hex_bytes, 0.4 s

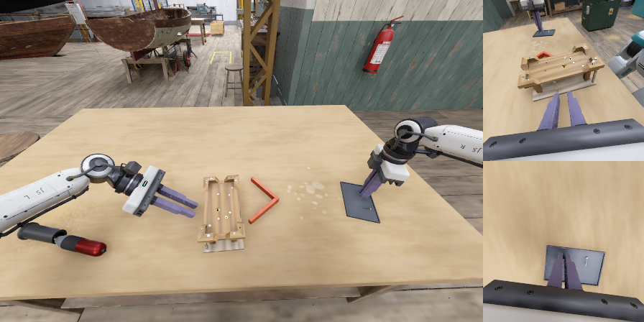R 433 495 366, 0 100 0, -28 0 -96, 6. L -153 468 283, 76 64 -4, -5 0 -100, 20. Base. Camera 1272, 0 68 73, 100 0 0

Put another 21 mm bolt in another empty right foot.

7F57FC814800800800D80800800800800800800D76800800800
